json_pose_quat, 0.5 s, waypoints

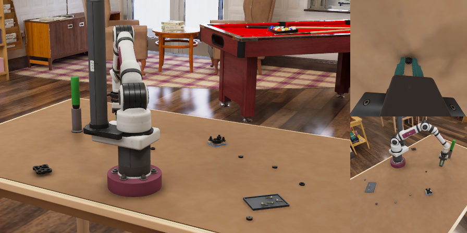R 376 302 13, 0 0 -100, -94 -34 0, 16. Camera -1351 -843 701, 85 44 -28, 46 -89 1
{"arm": {"position": [0.376, 0.302, 0.013], "rotation": [0.001, -0.820, 0.572, 0.000], "gripper": 0.016}}

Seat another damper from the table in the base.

{"arm": {"position": [0.389, 0.262, 0.062], "rotation": [0.006, -0.808, 0.589, 0.008], "gripper": 0.000}}
